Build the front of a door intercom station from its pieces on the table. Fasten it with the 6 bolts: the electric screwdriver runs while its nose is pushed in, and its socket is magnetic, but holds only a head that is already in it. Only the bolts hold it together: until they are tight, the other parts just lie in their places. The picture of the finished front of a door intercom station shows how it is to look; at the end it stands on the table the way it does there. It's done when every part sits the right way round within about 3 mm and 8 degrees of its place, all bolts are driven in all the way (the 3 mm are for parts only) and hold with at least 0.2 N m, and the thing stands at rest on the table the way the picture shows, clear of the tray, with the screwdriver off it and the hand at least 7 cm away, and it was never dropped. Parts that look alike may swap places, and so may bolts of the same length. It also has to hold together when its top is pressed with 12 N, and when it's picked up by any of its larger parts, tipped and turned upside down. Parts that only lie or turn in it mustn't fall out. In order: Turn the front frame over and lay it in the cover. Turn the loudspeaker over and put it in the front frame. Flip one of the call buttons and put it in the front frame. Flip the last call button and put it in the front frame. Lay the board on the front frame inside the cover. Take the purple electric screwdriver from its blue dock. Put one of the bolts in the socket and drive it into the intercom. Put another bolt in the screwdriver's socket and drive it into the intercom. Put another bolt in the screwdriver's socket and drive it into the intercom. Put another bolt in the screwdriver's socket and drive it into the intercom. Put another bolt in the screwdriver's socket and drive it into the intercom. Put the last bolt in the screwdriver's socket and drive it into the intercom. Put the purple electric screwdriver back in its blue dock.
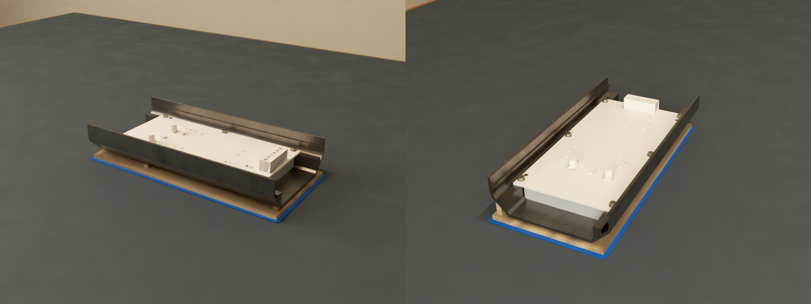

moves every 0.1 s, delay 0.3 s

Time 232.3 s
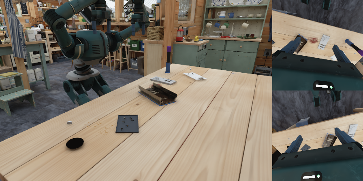C521 R445515544501600500556499583110e392496503 L501521582500600500556500583110e513500648

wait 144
R500497500 L500497500
R500491500e500491500 L500491500e500491500
R500484500e500483500 L500484500e501483500
R500479500e500477499 L500478500e501477501
R500475500e500473499 L500474500e500473500
R500470500e500469499 L500471500e501470500
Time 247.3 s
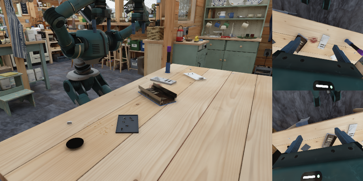C521 R445512543501600500556499583110e392494503 L501518582500600500556500583110e513498648

R500468500e500466498 L499468500e502467500
R500467500e501464497 L499467500e503465500
R500468500e501463495 L500468500e506464500
R500470500e502464492 L500470500e508465500
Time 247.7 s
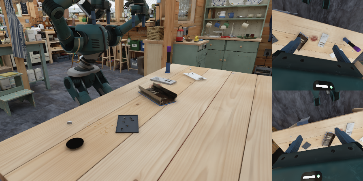C521 R445499543501600500556499583110e392483504 L501506582500600500556500583110e512487648

R500473500e503467490 L500473500e510468500
R500478500e504472488 L500479499e512473500
R500484500e505477487 L500485499e512478501
R499492500e504485488 L500492500e512485501
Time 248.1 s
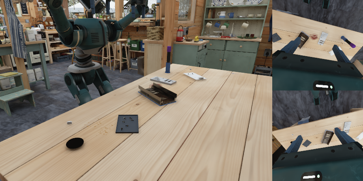C521 R445486544501600500556499583110e391470506 L501492582500600500556500583110e510474648

Re503492490 L501497500e510493501
hold
hold
hold
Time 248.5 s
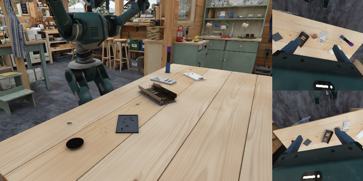C521 R445480544501600500556499583110e392462504 L501486582500600500556500583110e511466648

hold
hold
hold
hold
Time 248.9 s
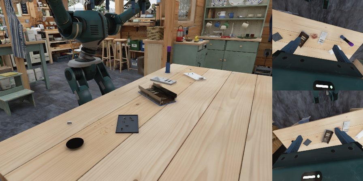C521 R445480544501600500556499583110e392462503 L501487582500600500556500583110e513465648

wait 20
B505497500
B515490500
B528483501
B538477501
R502501497 B545472501
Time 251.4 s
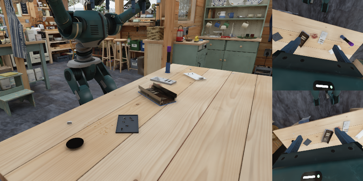C521 R445480543501600500556500583110e393461502 L502486581500600500556500583110e513465647

B549469501
B552468501
B551469501
B547471501
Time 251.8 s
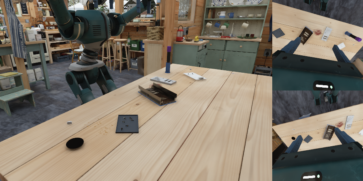C521 R454480524501600500556499583110e400461486 L511486562500600500555500583110e520465631

B540475500
B531480500
B521487500
B510494501
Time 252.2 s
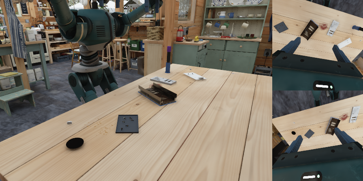C521 R465480500501600500555499583110e412461462 L522487539500600500555500583110e531465608

hold
hold
hold
hold
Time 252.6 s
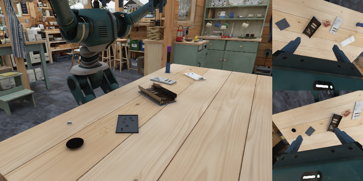C521 R469480492501600501555499583110e417462451 L525487530500600500555500583110e536465597

hold
hold
hold
hold
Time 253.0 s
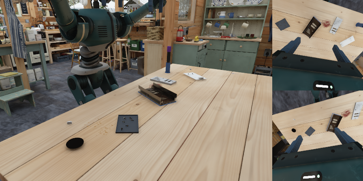C521 R469480492501600500555499583110e416461451 L525486531500600500555500583110e536465598

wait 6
L500502501
L502506503e501500506
L504512506e502500513
L506521510499499500500e503500522
L508529515498499500500e503499530
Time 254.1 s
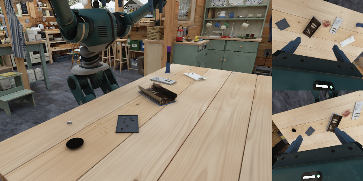C521 R469480492501600500555499583110e417461451 L525487531500600500555500583110e536465598

L511535518498499500500e504502534
L512540520499498500494
L511542520499498499500
L511543520499499499492
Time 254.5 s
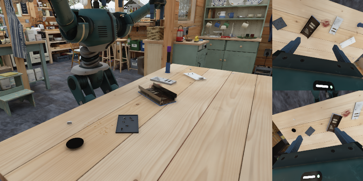C521 R469480492501600500555499583110e417462451 L528498537500600498554501584110e537465607

L511542520e506521526
L511542520
L511543522500501499500
L511543523
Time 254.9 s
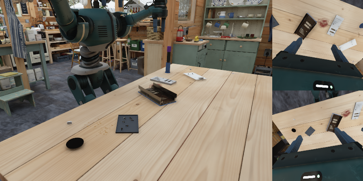C521 R469480492501600500555499583110e417461451 L533516545501600497552502585100e541473620

L511541522500501500500e500519523
L512541521501502500500
L511542522501503500500
L511544523501503500500
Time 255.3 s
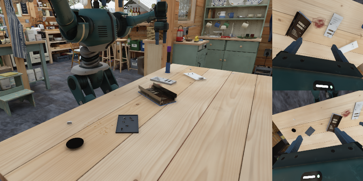C521 R469480492501600500555499583110e417461451 L538535555502600497553502585100e542483631

L512544523501503500500
L512543523501503500500
L511542522501504500500
L511541520501504500500
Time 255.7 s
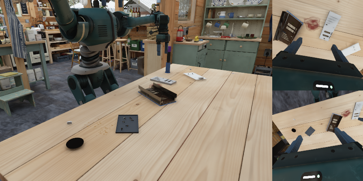C521 R469480492501600500555499583110e416461451 L543554565502600498557501582100e541492640

L511541519501504501500
L509539517501503501500e497509506
L507532512500502500500
L505524508500502500500
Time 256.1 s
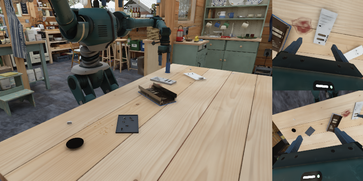C521 R469480492501600500555499583110e416461451 L548573574501600499561500579100e539500647

L502516505
L500509502
hold
hold
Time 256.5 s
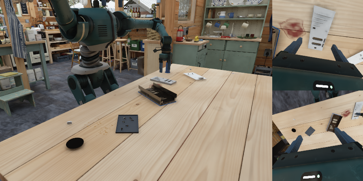C521 R469480492501600500555499583110e416461451 L551586579500600500564500577100e538504649

hold
L500500500
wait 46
L500502500500500500503
L500505500
L499511501500500500493
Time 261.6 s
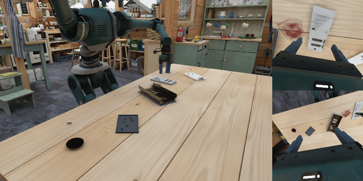C521 R469480492501600500555499583110e416461451 L550587580500600500564500577100e538505649

L499519501
L500523500
L501523500501500500500
L500521501
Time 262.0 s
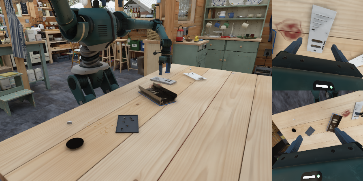C521 R469480492501600500555499583110e416461451 L550591580500600500564500577096e538505648

L499517501
L499514500
L500511500
L500509501
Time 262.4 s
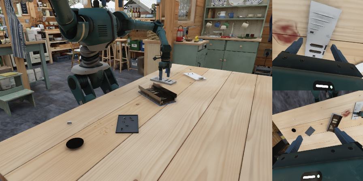C521 R469480492501600500555499583110e416461451 L550601580500600501564499577096e540509645

L500505500
L500503500
hold
hold
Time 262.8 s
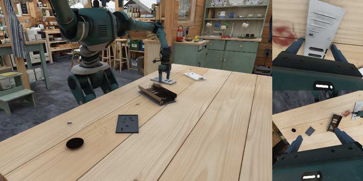C521 R469480492501600500555499583110e416461451 L550605580500600501564499577096e540511644

L500500500500500500460
L500500500500500500460
L500500500500500500460
L500500500500500500460
L500500500500500500490
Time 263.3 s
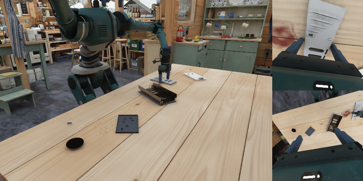C521 R469480492501600500555499583110e416461451 L550606580500600501564499577094e540511643

L500500500500500500490
L500500500500500500490
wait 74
R501502501502501500500 L500498500
R502505502505502501500e497501499 L499494500
R504510504510505502500e494502498 L499489499
R507515506515508503500 L499483500
